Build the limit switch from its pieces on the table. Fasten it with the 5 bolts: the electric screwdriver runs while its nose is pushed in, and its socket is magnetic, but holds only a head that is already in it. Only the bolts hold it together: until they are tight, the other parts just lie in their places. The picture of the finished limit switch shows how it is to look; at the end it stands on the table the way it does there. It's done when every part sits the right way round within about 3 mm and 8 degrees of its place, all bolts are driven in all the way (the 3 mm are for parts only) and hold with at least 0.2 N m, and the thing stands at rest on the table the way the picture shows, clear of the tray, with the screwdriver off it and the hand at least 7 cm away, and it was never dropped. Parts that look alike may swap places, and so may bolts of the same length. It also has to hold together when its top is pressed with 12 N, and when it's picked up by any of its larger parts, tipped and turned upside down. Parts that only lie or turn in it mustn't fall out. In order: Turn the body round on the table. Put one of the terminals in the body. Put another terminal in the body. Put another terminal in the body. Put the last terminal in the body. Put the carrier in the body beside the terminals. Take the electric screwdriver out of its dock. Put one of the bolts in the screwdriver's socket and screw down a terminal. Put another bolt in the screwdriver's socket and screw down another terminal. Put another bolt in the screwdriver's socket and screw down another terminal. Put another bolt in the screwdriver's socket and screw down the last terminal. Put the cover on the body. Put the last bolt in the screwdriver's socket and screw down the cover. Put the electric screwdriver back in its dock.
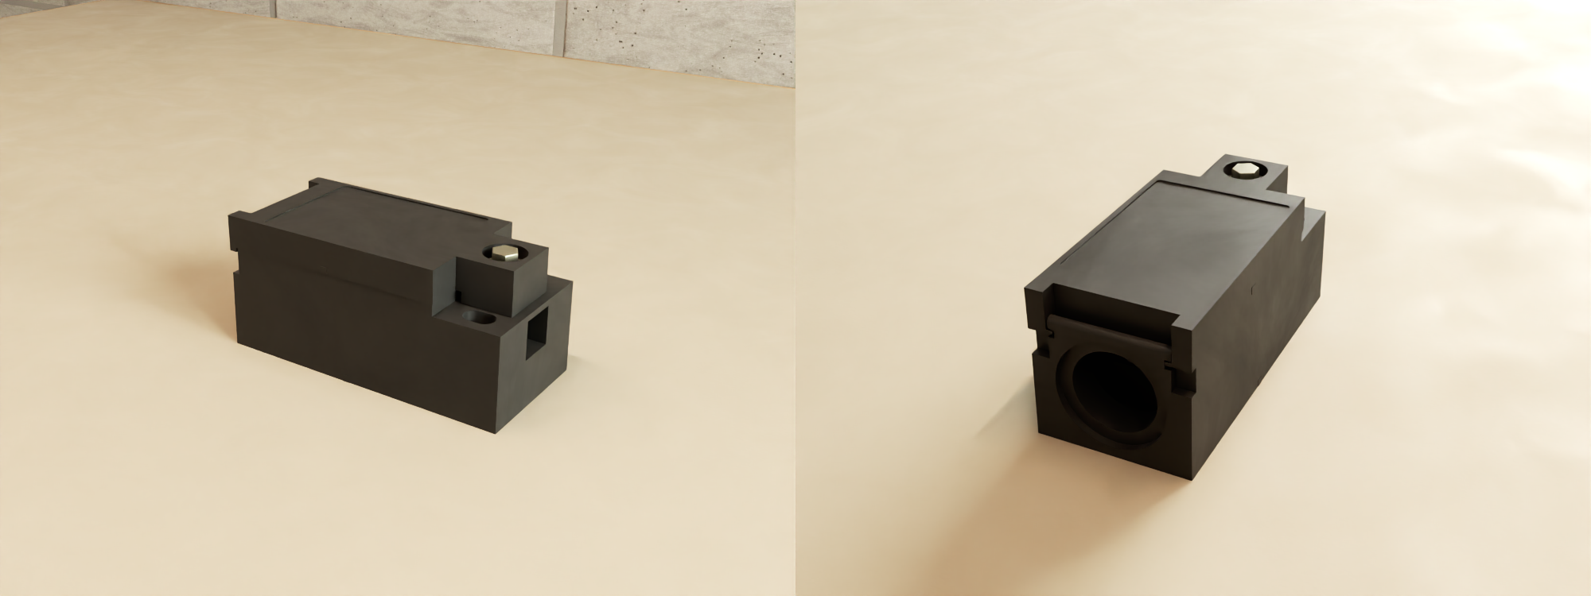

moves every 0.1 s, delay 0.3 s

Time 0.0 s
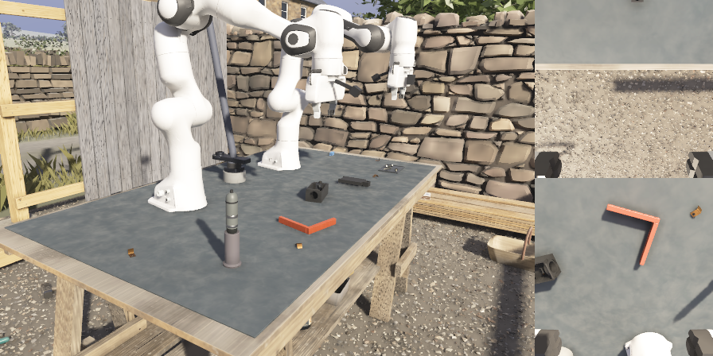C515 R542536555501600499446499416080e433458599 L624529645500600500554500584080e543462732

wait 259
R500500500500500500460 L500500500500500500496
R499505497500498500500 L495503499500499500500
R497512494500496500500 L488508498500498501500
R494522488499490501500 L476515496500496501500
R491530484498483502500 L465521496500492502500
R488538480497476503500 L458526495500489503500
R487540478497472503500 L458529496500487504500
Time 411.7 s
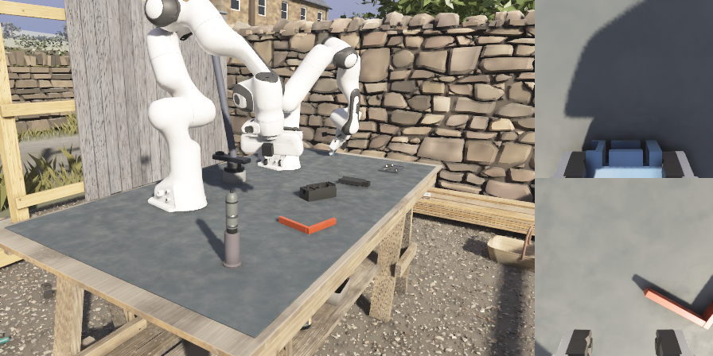C515 R504578572509597524595499469034e420459613 L594620827461591518542500591042e583482756

R516499505509503498500 L498471461497499504500
R516499505510503498500 L495476455494498506500
R516498505511503498500 L492480452491497509500
R515499506511503498500 L492481450488496511500
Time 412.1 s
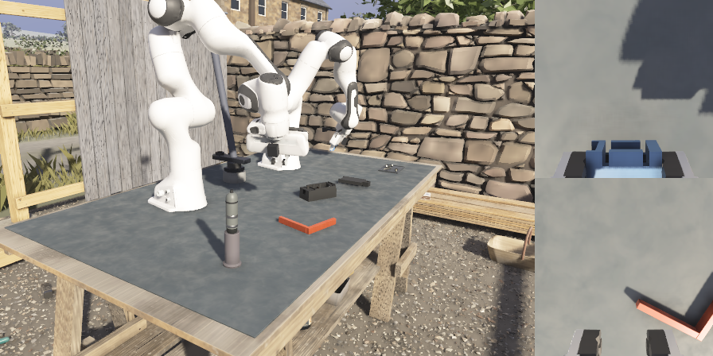C515 R510578574511594531594500466028e424459609 L594611820461591517542501591042e574474751

R515499507511503498500 L493481447486495512500
R515498506511503498500 L493482446485495514500
R515497505511504498500 L494483446484495515500
R514497505511503498500 L495484446483494514500
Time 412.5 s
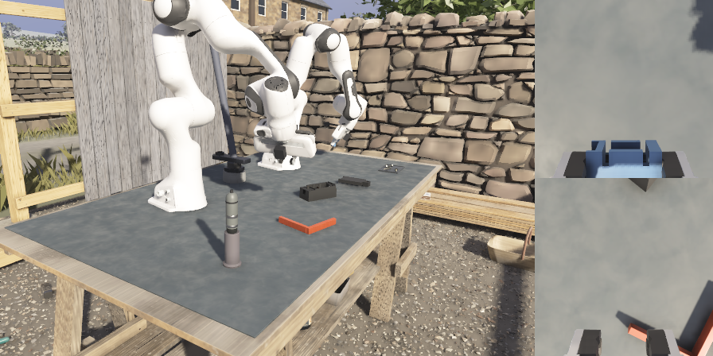C515 R516577576515589544593503463028e430458603 L591602801452587506538515591042e559465749

R514498506511503498500 L495485446482493514500
R514498505511503499500 L494487446482493514500
R514498505511503499500 L494489446482493514500
R514499505511503499500 L494489445482493513500
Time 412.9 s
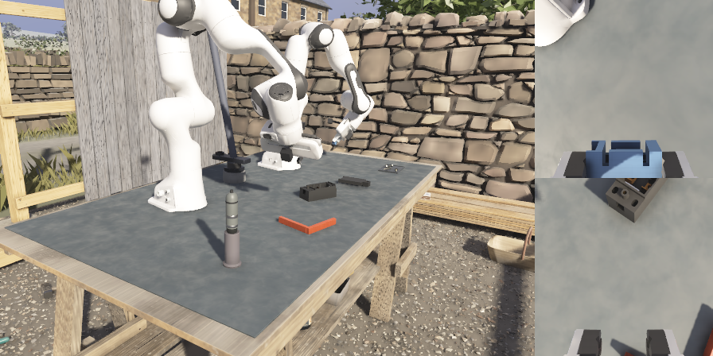C515 R522576579519580556591507459028e435458598 L589596779437576484526540588042e554464750

R513500505512503499500 L495488445482492513500e516509483
R514498505512502499500 L495488446482492513500
R514498504511502499500 L495488447482492513500
R514498506511503499500 L493488446482492512500
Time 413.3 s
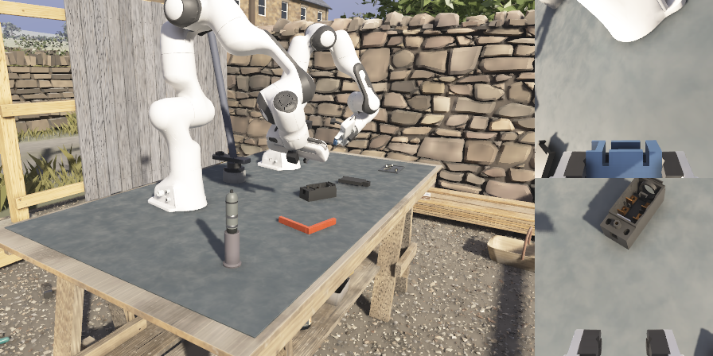C515 R529576581523569568589513457028e443460592 L586590753426553459506566575042e560466744

R514498507512503499500 L492489445482491512500
R513498508512502499500 L493491445483491512500
R513498507511502499500 L495492446483491512500
R513498507511502499500 L496492446484491511500
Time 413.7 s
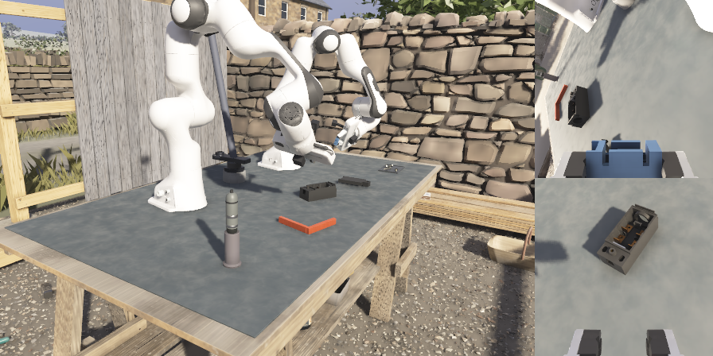C515 R534575583526559577588518456028e448461588 L584586734424531443489580558042e565469740

R514498507511502500500 L496492447486492510500
R513498506512502500500 L495492447488493508500
R513497506512501500500 L495491446491494506500e499505483
R513498507512501499500 L494492446494495504500
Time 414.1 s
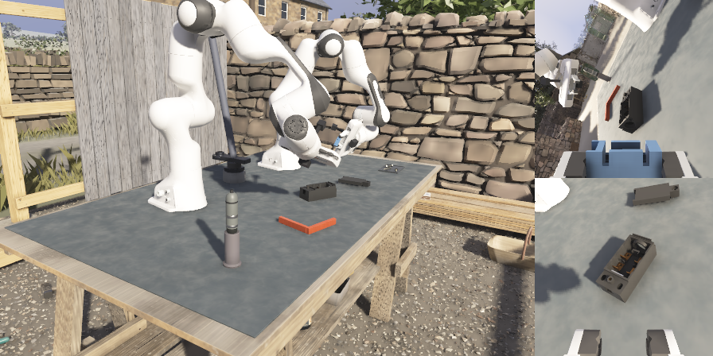C515 R539574587529546584587524457028e453464584 L581582712428504430470588536042e570474734

R513498509511501499500 L494492447497497502500
R513498508511502500500 L494493448
R513497508512502500500 L493493448
R512497507512501500500 L492493448500499500500
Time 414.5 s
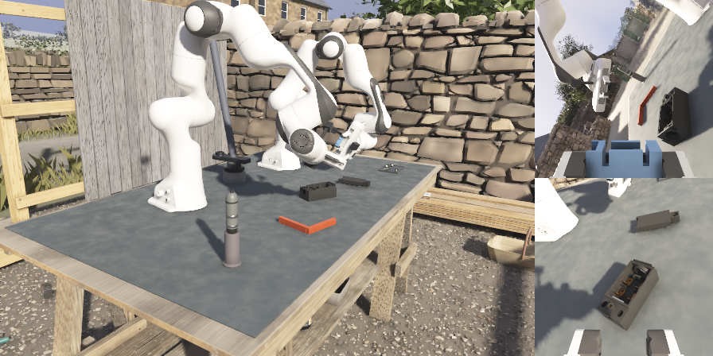C515 R545573589530531590586531461028e459467579 L579579690434488426460589522042e571476727

R511497508511500500500 L493492447
R513497507511501500500 L494493446
R513498509512501500500 L494494445
R514499509511501500500 L493494446
